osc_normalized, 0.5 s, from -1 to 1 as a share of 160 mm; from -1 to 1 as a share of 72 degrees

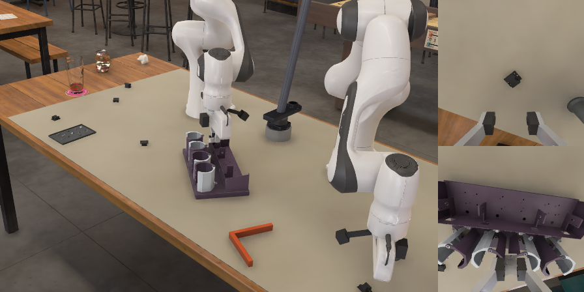R 384 30 139, 1 0 -100, 46 89 0, 14. L 507 695 83, 0 0 -100, -87 -50 0, 40. Camera 1479 1068 888, -65 -61 -46, -70 72 4

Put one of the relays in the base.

[-0.260, 0.330, -0.149, 0.002, 0.000, -0.087, 0.78, 0.001, 0.000, 0.000, 0.000, 0.000, 0.000, 0.00]
